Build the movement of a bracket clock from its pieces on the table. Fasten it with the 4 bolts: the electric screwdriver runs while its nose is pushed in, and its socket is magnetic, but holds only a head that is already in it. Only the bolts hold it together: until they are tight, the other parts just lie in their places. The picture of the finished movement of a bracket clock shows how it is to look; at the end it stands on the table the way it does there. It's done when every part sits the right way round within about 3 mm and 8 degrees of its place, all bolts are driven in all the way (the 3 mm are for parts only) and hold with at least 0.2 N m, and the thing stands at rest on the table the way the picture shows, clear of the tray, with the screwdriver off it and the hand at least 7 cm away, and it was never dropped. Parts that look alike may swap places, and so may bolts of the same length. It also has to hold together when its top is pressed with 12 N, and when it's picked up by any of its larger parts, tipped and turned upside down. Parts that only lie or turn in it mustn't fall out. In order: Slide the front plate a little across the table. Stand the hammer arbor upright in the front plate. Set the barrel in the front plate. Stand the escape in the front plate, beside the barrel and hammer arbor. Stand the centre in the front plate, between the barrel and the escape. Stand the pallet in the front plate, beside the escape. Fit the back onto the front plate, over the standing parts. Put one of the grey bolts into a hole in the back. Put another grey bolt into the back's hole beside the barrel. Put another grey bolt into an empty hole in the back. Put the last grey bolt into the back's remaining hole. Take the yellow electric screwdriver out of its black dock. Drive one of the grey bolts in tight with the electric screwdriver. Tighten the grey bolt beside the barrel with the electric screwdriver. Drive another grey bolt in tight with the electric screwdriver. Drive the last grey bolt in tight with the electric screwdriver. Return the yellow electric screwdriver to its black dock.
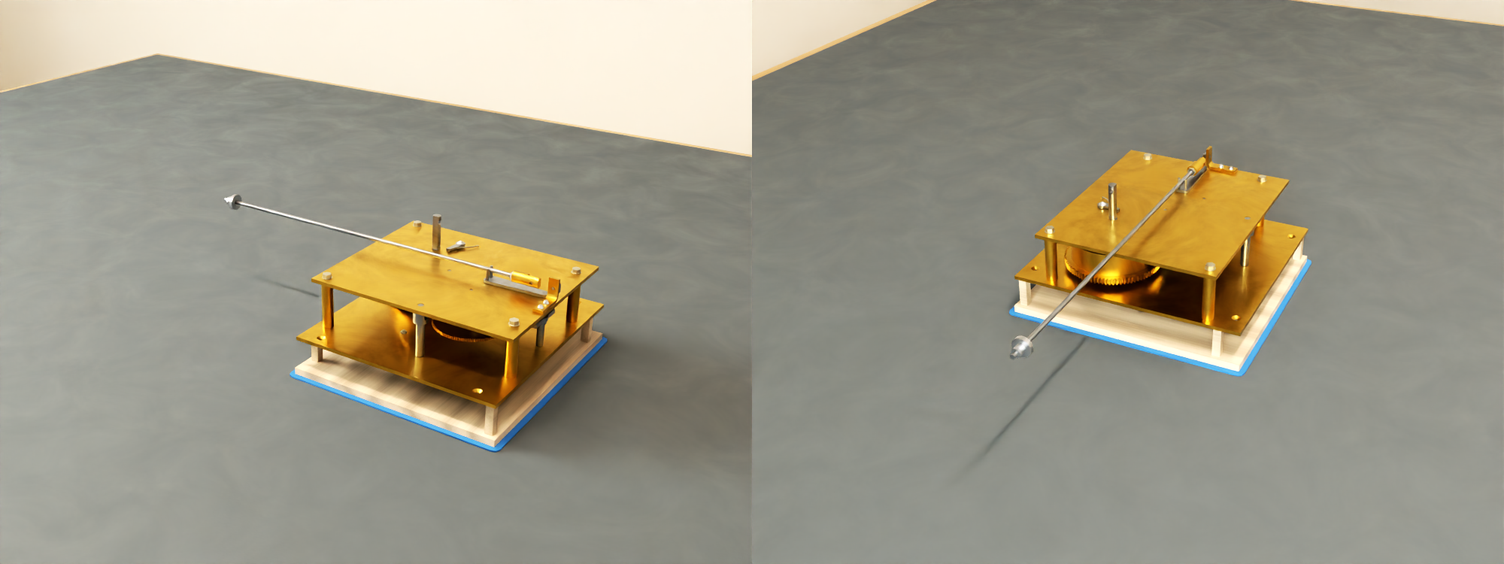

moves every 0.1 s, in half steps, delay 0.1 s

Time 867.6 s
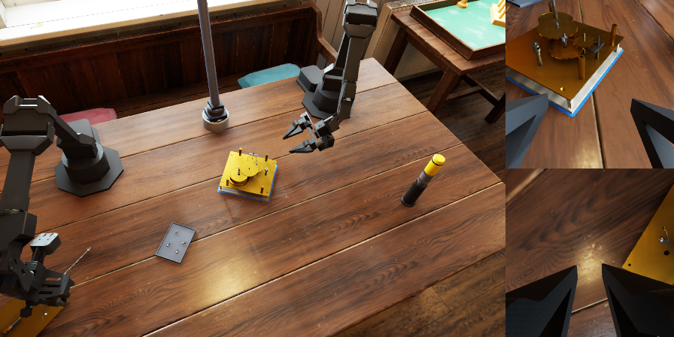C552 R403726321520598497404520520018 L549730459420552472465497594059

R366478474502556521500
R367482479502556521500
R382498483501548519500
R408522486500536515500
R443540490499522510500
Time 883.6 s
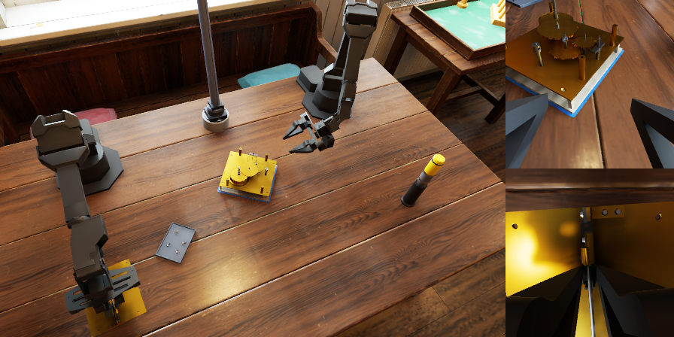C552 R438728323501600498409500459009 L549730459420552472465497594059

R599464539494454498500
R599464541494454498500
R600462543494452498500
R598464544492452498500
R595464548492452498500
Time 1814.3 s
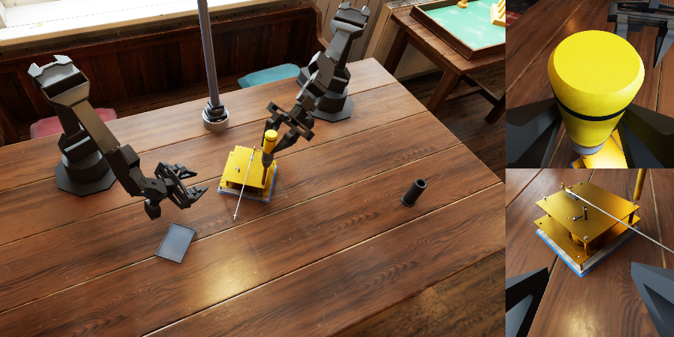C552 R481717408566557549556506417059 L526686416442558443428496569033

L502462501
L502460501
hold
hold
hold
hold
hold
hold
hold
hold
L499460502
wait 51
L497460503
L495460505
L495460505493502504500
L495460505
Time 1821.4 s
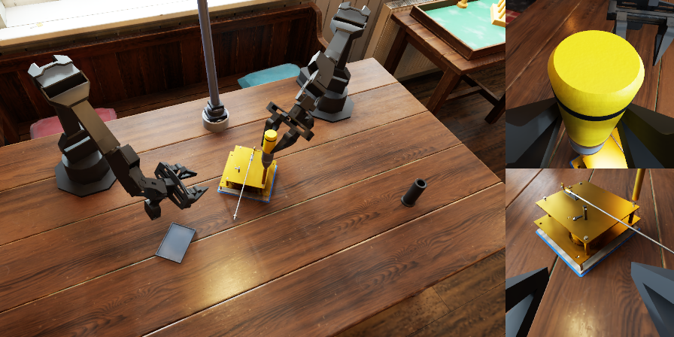C552 R481717408566557549556506417059 L526686416442559443428496569033

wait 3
L501470496495498505500
L500484494497498503500
L500492494498500501500
L498496491
L500492494498500501500
hold
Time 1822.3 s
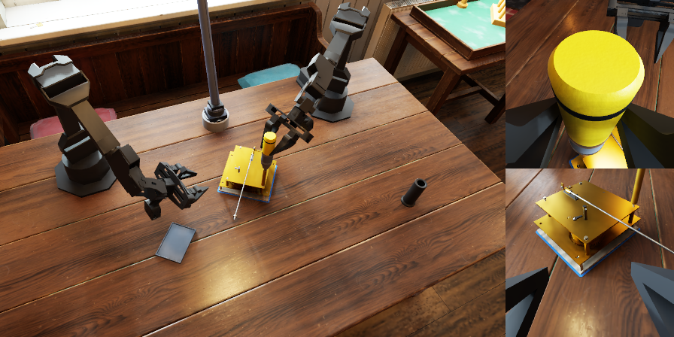C552 R481717408566557549556506417059 L525688416442560444428496570033

hold
hold
hold
hold
hold
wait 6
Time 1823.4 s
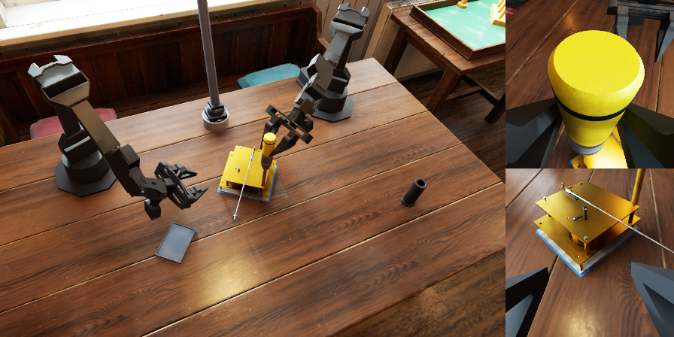C552 R481717408566557549556506417059 L525688416442560444428496570033

hold
hold
hold
hold
hold
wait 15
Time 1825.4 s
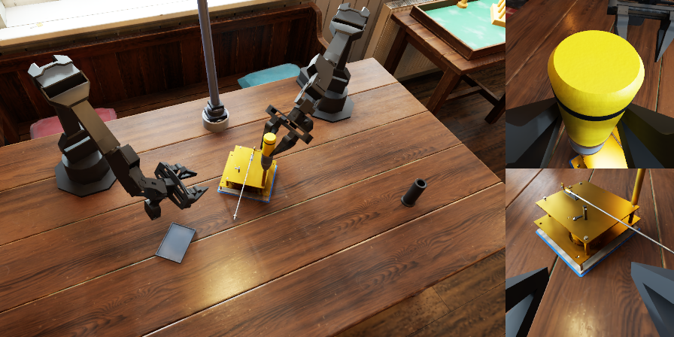C552 R481717408566557549556506417059 L525688416442560444428496570033

hold
hold
hold
hold
hold
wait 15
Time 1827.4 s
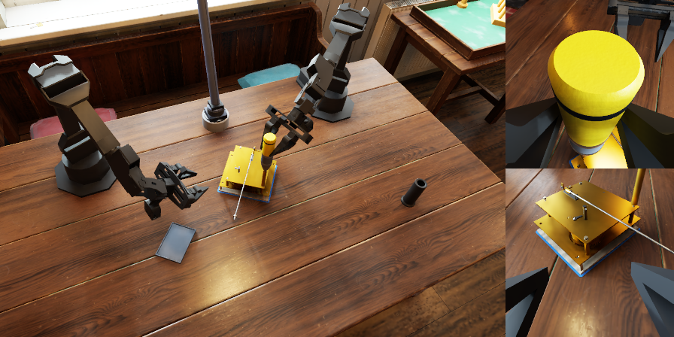C552 R481717408566557549556506417059 L525688416442560444428496570033

hold
hold
hold
hold
hold
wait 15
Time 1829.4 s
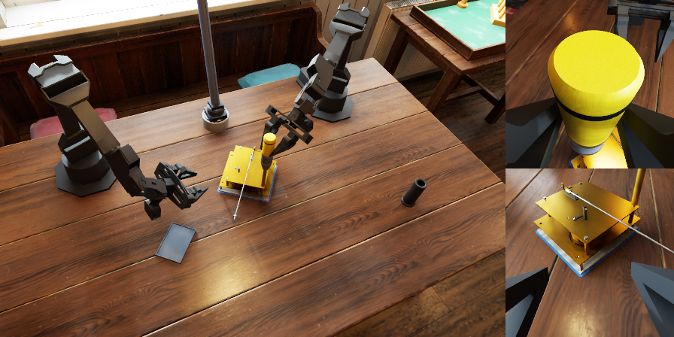C552 R481717408566557549556506417059 L525688416442560444428496570033

hold
L501474498
L501472498495500503500
L501478498
L501486498498500501500
L501494498498500499500
L499500496500500500500
L499508496502500499500
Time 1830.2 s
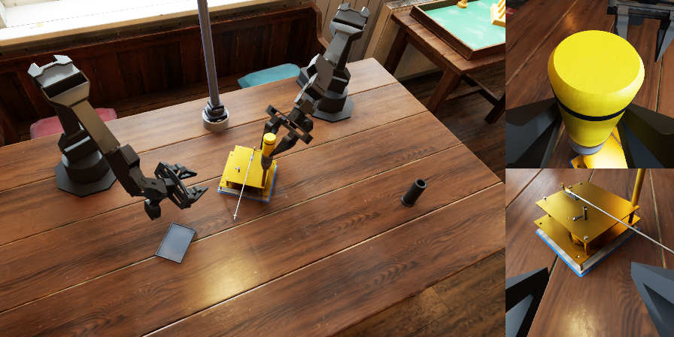C552 R481717408566557549556506417059 L525688416442560445429496570033

L499516498503500497500
L500522500503500497500
L500528500505500495500
L500528500
hold
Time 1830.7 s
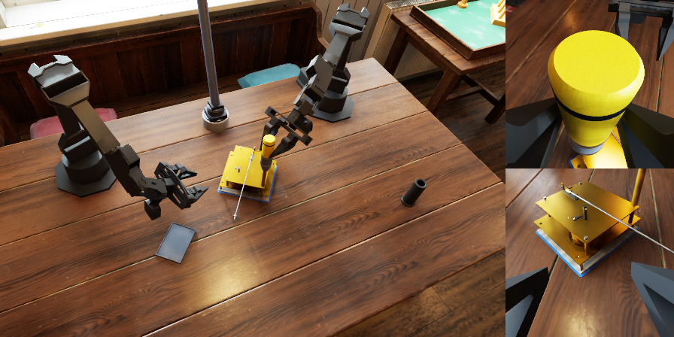C552 R481717408566557549556506417059 L525689415443561445428496569033

hold
hold
hold
hold
L500524500503502497500
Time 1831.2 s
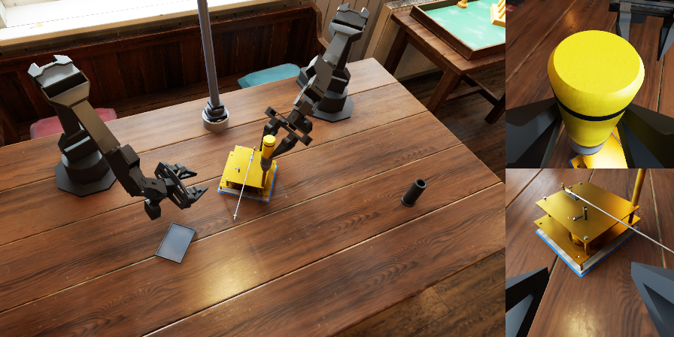C552 R481717408566557549556506417059 L525690415443561445428495569033

hold
hold
L499522502
hold
hold
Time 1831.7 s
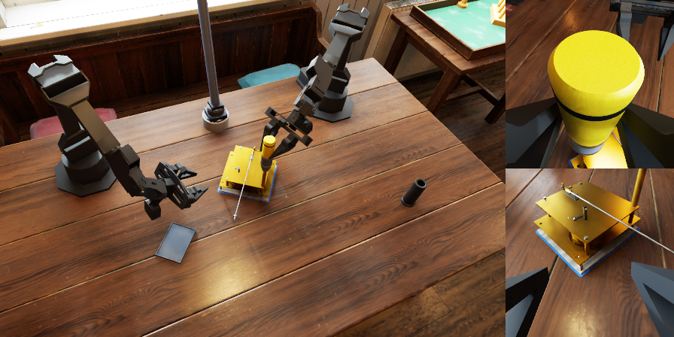C552 R481717408566557549556506417059 L525690415443561445428495569033

hold
hold
hold
hold
hold
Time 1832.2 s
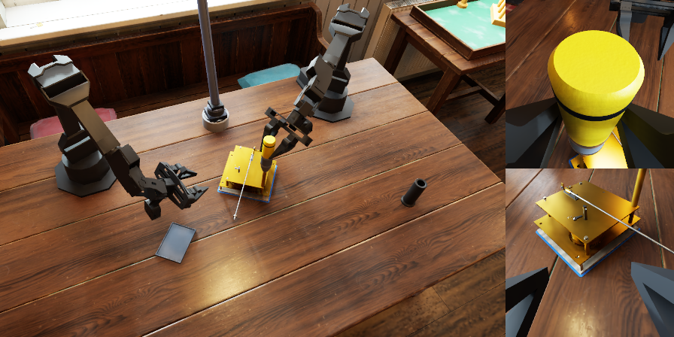C552 R481717408566557549556506417059 L525690415443561445428495569033

hold
hold
hold
hold
hold
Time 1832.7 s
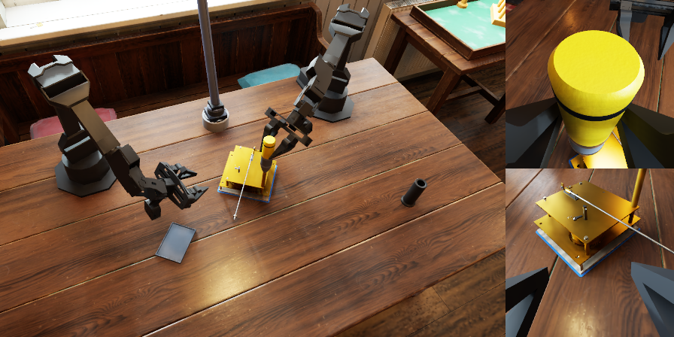C552 R481717408566557549556506417059 L525690415443561445428495569033

L499518502
hold
hold
hold
hold
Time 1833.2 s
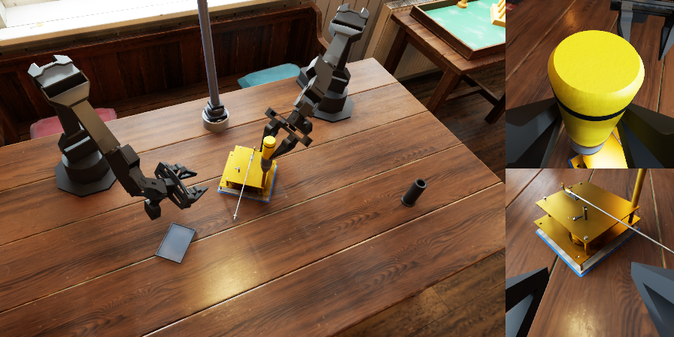C552 R481717408566557549556506417059 L525690415443561445428495569033

hold
hold
hold
hold
hold
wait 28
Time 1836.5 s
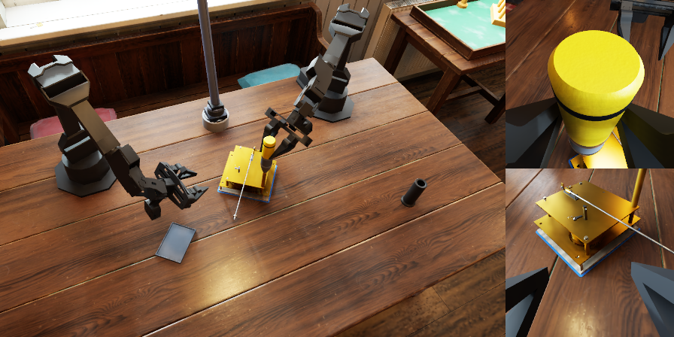C552 R481717408566557549556506417059 L525690415443561445428495569033

L499500504499502496500
L499468504496502499500
L499432504493500504500
L502398507490500507500
L496376520487502511500
L482360543485506510500
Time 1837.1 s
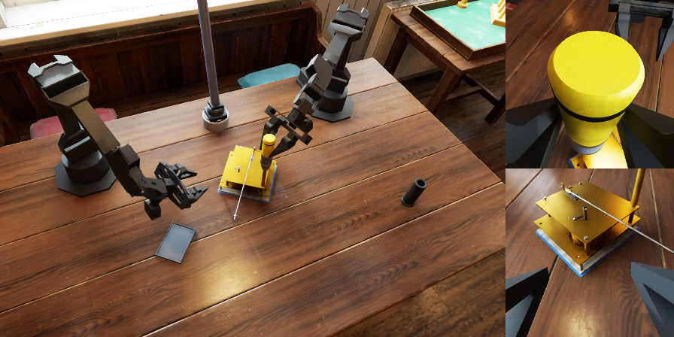C552 R481717408566557549556506417059 L525688415443562446428494569033

L465368571483514510500
L446396601485520508500
L437422619487524509500
L438442630490526507500
L446448630490526507500
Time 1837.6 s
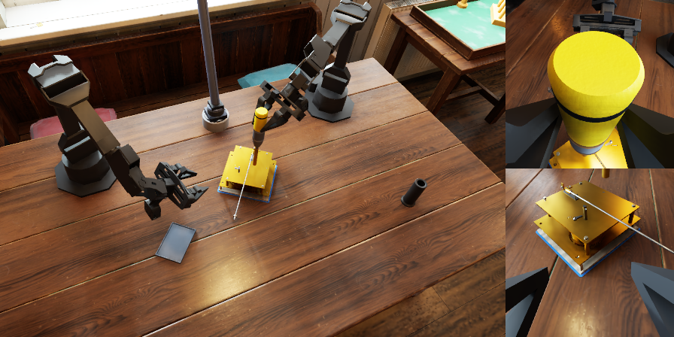C552 R481717408566557549556506417059 L518676427437559449434495575033

L455448629490526507500
L464458619491522508500
L470476604491520508500
L479500573494514507500
L487522538496508505500
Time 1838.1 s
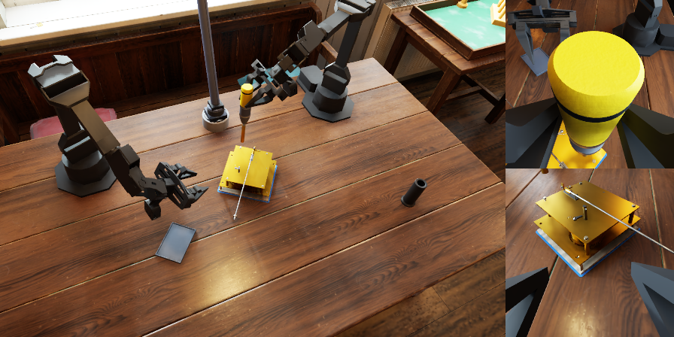C552 R481717408566557549556506417059 L508676452429558461449496586033

L496522513
L499506502496498505500
L501486498
L502470499494498507500
L502464499
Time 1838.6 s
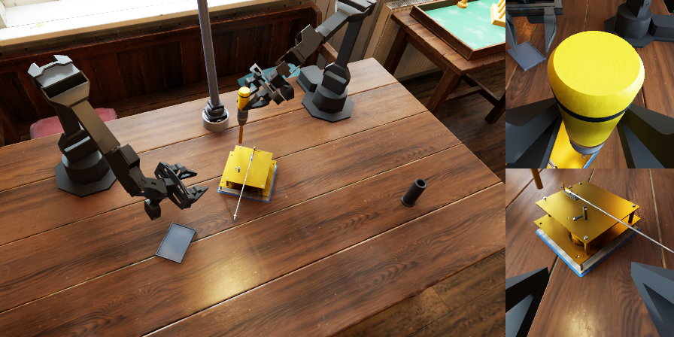C552 R481717408566557549556506417059 L507683455428559463451496587033

L502462501
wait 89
L501466498
L501478496
L500494494497498503500
L500502492
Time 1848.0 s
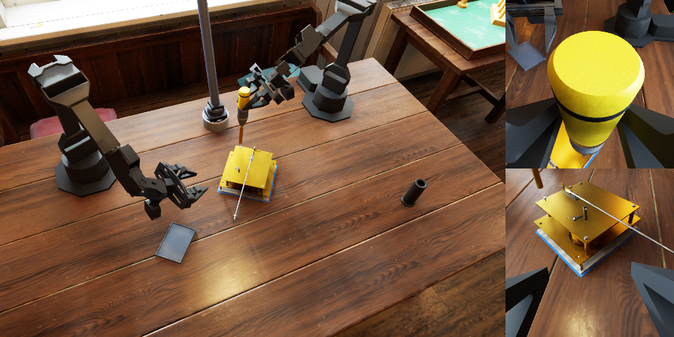C552 R481717408566557549556506417059 L507682455428559463452496587033

L501506490499496502500
L500500492
hold
L501480496496498505500
L501470498
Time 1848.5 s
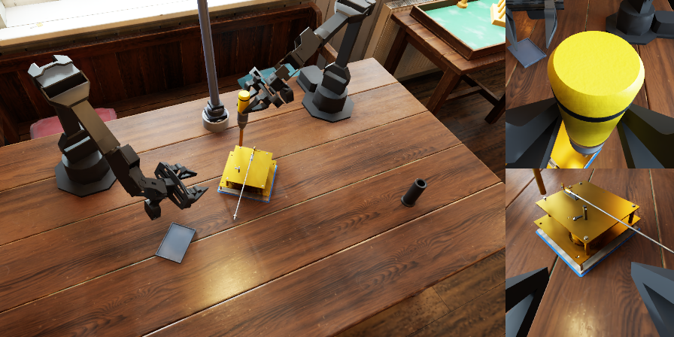C552 R481717408566557549556506417059 L507685454429559462451496587033

L501466498496500507500
hold
hold
L501466496494498507500
hold
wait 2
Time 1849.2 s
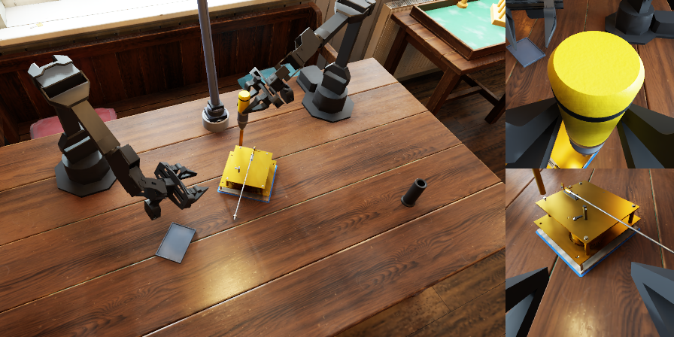C552 R481717408566557549556506417059 L507686454429560463451496587033

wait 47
L499472498
L496480499497500503500
L496484499
hold
L496478499496500505500
L498470499
L498468499494498507500
hold
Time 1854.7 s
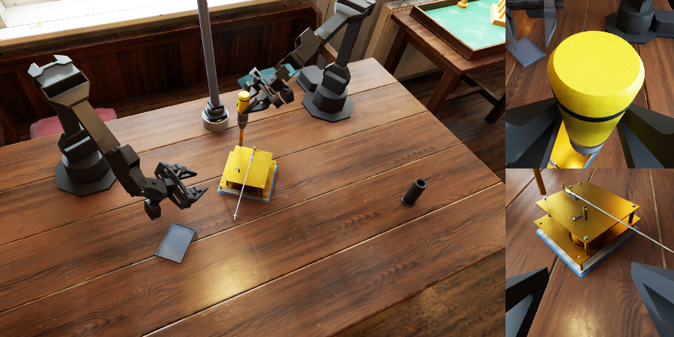C552 R481717408566557549556506417059 L507686454429560463451496587033

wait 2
L500468500
hold
L498474499496500505500
L497486497497500503500
L495494496499500502500
L495500496500500500500
L495500496
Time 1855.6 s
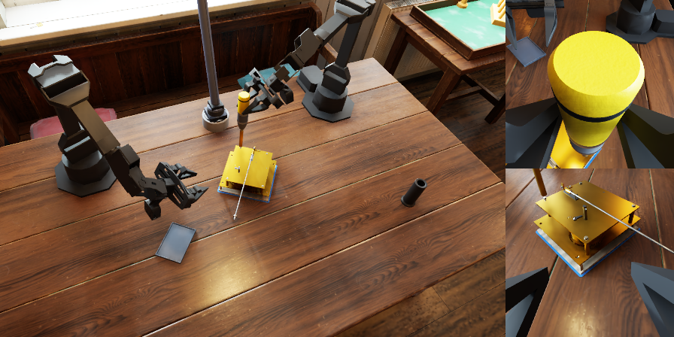C552 R481717408566557549556506417059 L507687454429560463451496587033

L497492497499500502500
hold
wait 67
L499486498
L500470500494500507500
L504452501491498510500
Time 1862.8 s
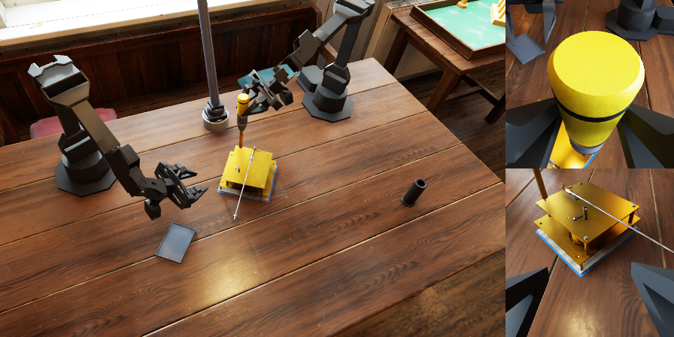C552 R481717408566557549556506417059 L506688454430561463451496587033

L504446501
L504446501491498510500
L502454501491498508500
L500462500
L500464500494500507500
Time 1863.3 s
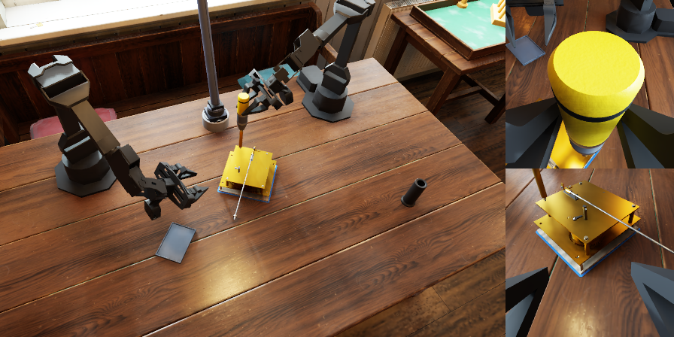C552 R481717408566557549556506417059 L506687454429560463451496587033

L500464500
hold
hold
hold
hold
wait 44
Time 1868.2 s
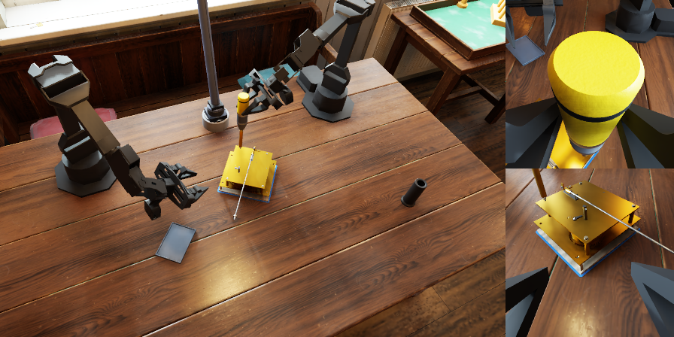C552 R481717408566557549556506417059 L506687454429560463451496587033

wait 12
L499470498
L497480495497500503500
L497486495
L497490495499500502500
L497490495
hold
hold
hold
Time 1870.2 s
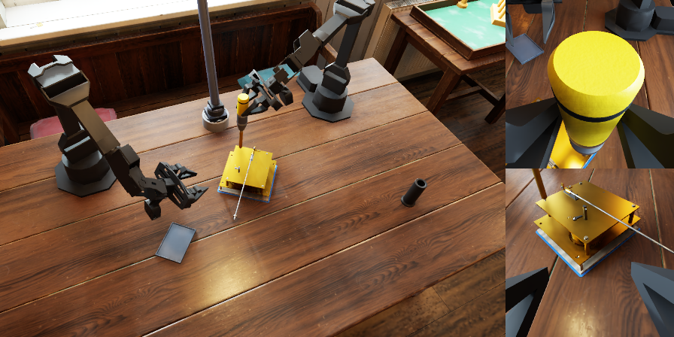C552 R481717408566557549556506417059 L506688454429561464451495587033

hold
hold
hold
hold
hold
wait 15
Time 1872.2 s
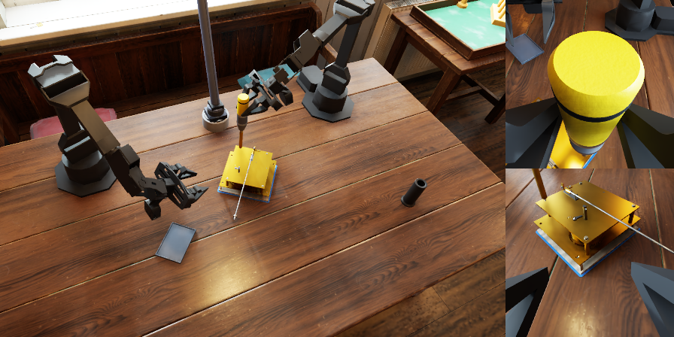C552 R481717408566557549556506417059 L506688454429561464451495587033

hold
hold
hold
hold
hold
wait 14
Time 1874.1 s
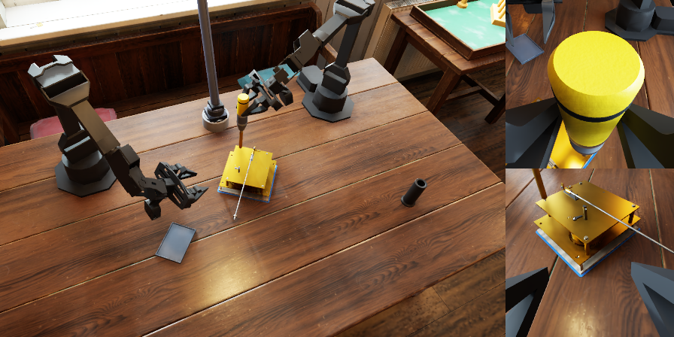C552 R481717408566557549556506417059 L506688454429561464451495587033

hold
hold
hold
hold
hold
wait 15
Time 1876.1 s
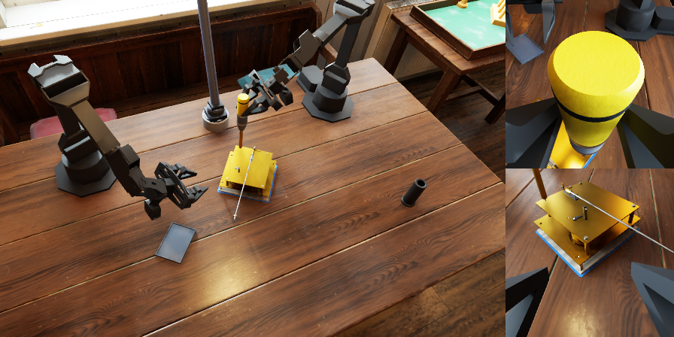C552 R481717408566557549556506417059 L506688454429561464451495587033

hold
hold
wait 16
L499490496
L499494496499500502500
L499500496500500500500
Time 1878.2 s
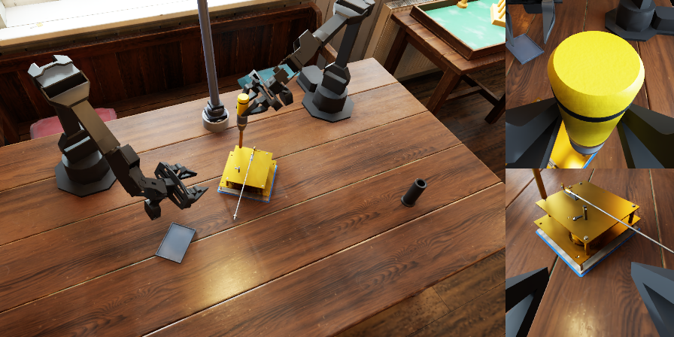C552 R481717408566557549556506417059 L506688454429561464452495587033

L499506496501500498500
L499510498
L501514498501500496500
L500518500502502494500
L502522501
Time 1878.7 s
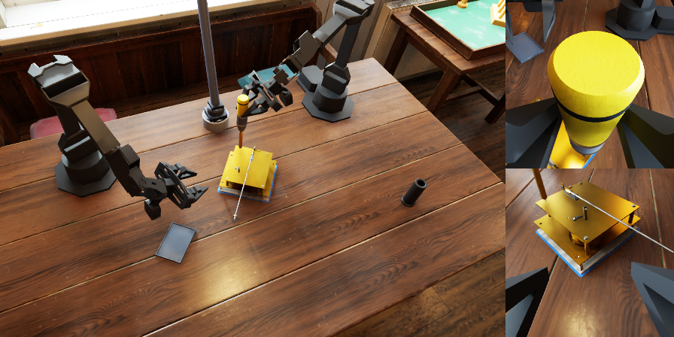C552 R481717408566557549556506417059 L506688454429561464451495587033

L502526499502502492500
L500526500
hold
L502522499504502495500
hold
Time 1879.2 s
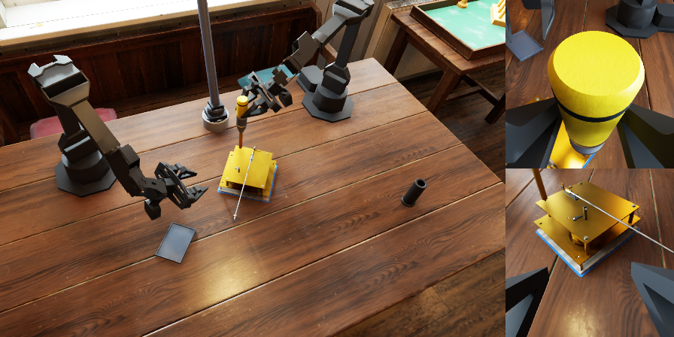C552 R481717408566557549556506417059 L506689454430562465451495587033

hold
hold
hold
hold
hold
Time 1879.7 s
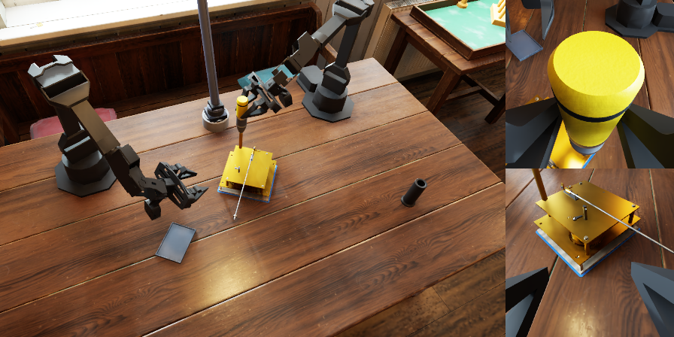C552 R481717408566557549556506417059 L506690454430562465451495587033

hold
hold
hold
hold
hold
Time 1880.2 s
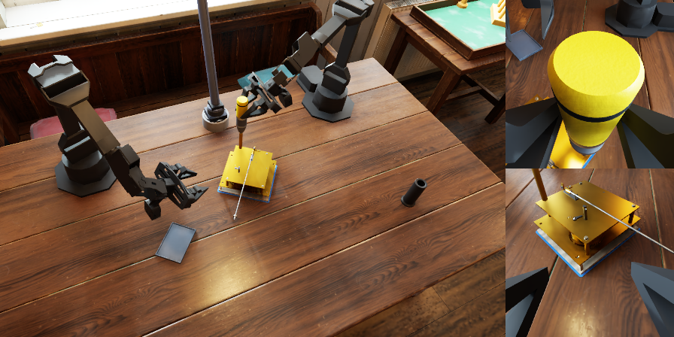C552 R481717408566557549556506417059 L506690454430562465452495587033

hold
hold
hold
hold
hold
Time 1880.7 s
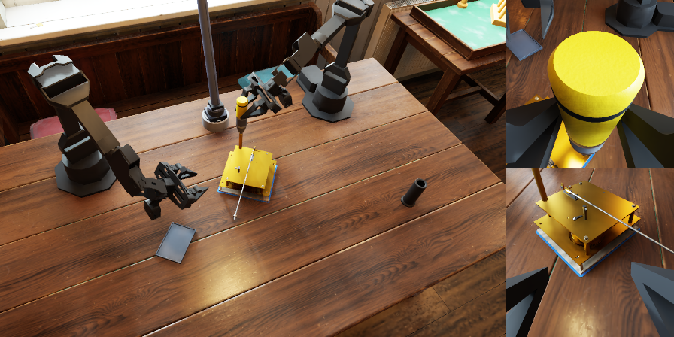C552 R481717408566557549556506417059 L506690454430562465452495587033

hold
hold
L504516501
hold
hold
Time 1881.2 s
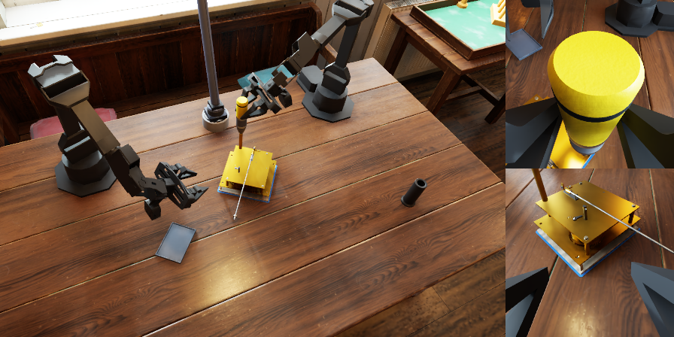C552 R481717408566557549556506417059 L506690454430562465452494587033

hold
hold
hold
hold
hold
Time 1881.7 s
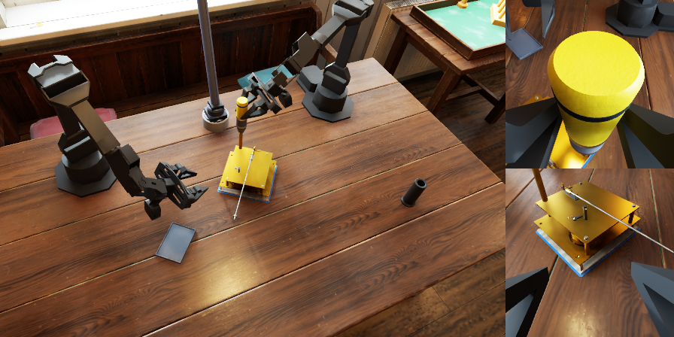C552 R481717408566557549556506417059 L506690453430562465451494587033

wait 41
L502494501499502498500
L500462500498500501500
L501432498495500505500
L502406499491500510500
L517384484490494512500
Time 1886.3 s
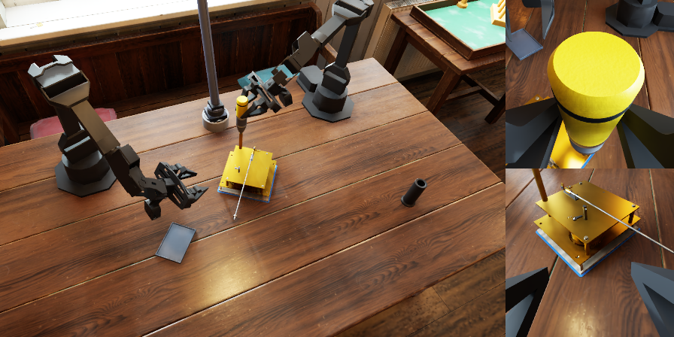C552 R481717408566557549556506417059 L506689453431563466452494587033

L539374465488490513500
L561392440489482509500
L575428419492478506500
L588452411495474505500
L596464411495474503500
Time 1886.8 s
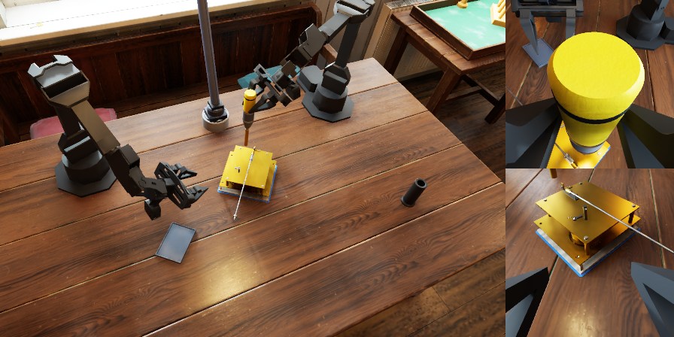C552 R481717408566557549556506417059 L512678446432562460446494584033

L604470411495474503500
L610468413495474503500
L615464416493474504500
L620464422493474504500
L623462427493476504500
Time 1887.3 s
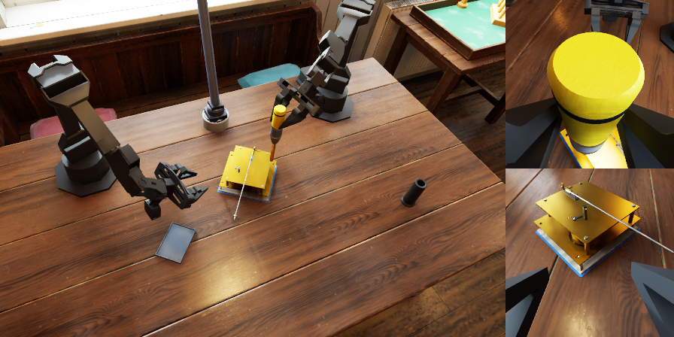C552 R481717408566557549556506417059 L533676429441562449432495573033

L623462433495476505500
L624462438495476505500
L624462444493474502500
L623462450493474502500
L622462458491476502500
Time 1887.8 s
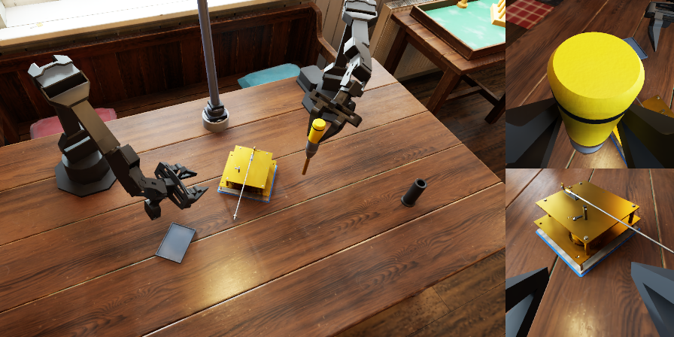C552 R481717408566557549556506417059 L559675416450562440420495560033

L624462465491476502500
L629464472491476502500
L631466477493476502500
L631468479491476502500
L631468485492476500500
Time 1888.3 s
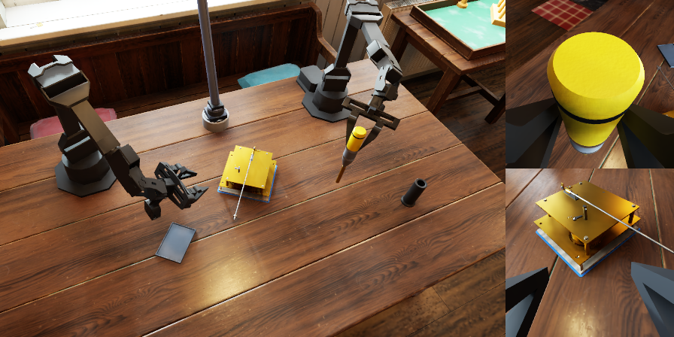C552 R481717408566557549556506417059 L584673410461562432411495546033

L629466491492476500500
L630464497492476500500
L631464500492476500500
L632464504492476500500
L632464511492476500500
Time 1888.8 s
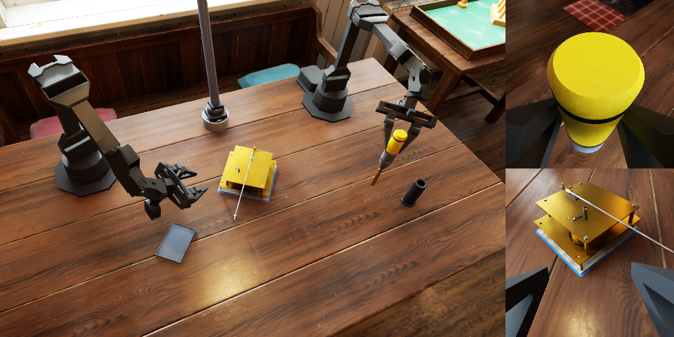C552 R481717408566557549556506417059 L607672408472562426405496532033

L630464516492476500500
L629464522490476499500
L627466530490476497500
L623468537490478497500
L607484539492480498500
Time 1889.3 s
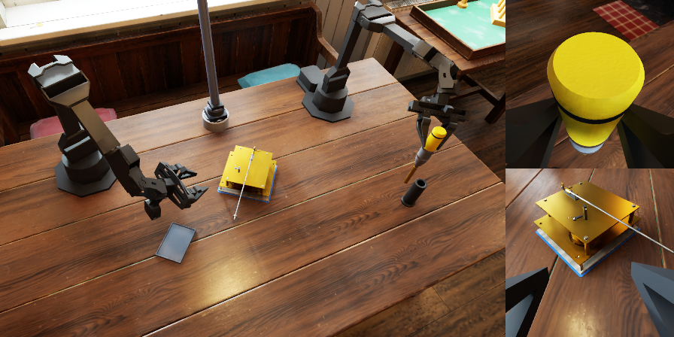C552 R481717408566557549556506417059 L636671412486561422401497515033

L588508533494482498500
L558524523
L528528512494492498500
L509516505
L500500500
